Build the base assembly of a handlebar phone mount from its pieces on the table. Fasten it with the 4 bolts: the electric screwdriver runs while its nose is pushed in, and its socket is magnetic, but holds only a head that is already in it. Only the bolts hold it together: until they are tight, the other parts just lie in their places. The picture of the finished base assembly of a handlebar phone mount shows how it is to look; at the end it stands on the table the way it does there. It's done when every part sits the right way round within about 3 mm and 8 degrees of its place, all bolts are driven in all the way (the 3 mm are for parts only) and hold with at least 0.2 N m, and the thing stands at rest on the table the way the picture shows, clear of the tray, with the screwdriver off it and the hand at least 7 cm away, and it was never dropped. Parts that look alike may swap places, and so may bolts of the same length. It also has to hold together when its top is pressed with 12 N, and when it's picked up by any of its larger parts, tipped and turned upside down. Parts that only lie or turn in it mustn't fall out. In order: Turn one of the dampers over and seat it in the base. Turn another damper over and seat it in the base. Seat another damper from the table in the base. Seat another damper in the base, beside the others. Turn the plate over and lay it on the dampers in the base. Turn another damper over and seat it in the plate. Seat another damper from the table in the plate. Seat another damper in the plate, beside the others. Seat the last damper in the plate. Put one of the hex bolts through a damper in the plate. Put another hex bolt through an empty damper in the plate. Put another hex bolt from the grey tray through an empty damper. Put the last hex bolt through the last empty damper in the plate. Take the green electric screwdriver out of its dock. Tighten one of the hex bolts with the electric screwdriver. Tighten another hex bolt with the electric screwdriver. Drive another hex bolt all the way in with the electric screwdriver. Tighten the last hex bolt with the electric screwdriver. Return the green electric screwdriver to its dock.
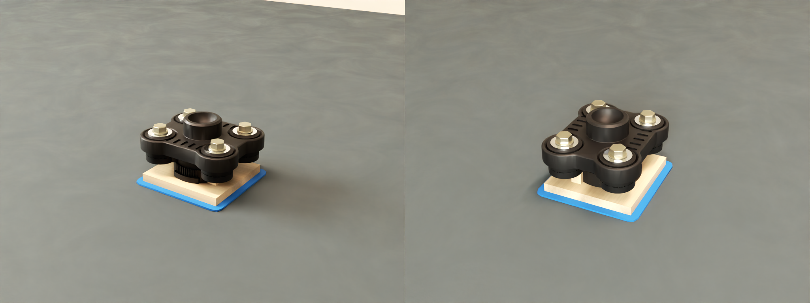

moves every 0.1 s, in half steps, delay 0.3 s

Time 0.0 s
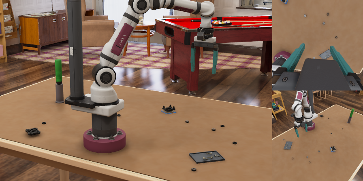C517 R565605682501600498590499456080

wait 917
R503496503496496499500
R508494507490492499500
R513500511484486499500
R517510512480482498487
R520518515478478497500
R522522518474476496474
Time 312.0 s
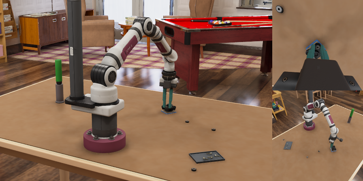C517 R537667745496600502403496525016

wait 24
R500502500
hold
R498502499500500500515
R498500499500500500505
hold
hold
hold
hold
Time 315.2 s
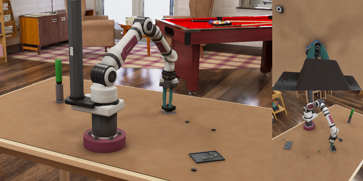C517 R537667745497600502403496525020

hold
hold
hold
hold
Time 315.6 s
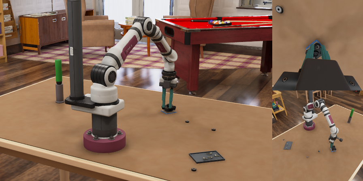C517 R537667745496600502403496525021

hold
hold
hold
hold
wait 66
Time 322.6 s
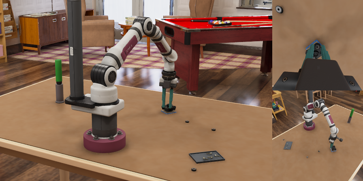C517 R537667745496600502403496525021

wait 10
R500496500
R501482498
R507470492500494500500
R518470476500484500500
R528476461498476499506
R533486450499470497500
R534496446499466497500
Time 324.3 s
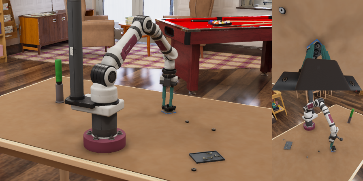C517 R538663744496600502403496523021

R539502445498464499500
R541508446498466499500
R541514446499466497500
R540516448499466497500
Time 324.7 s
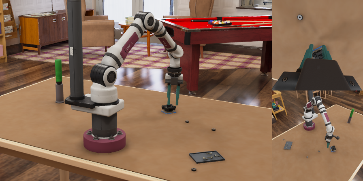C517 R545660735497600502400497502027

R537520451499470497500
R531524457501474498500
R524528464500480500500
R519528475498486499500
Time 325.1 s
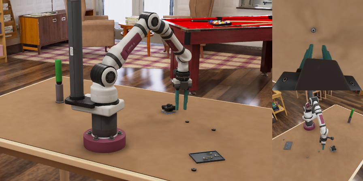C517 R554662724497600501403498476027

R511522487499492497500
R502516492
R501508498
hold
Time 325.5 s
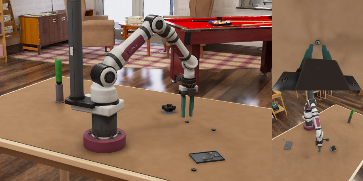C517 R559668716497600501408498461027

hold
hold
hold
hold
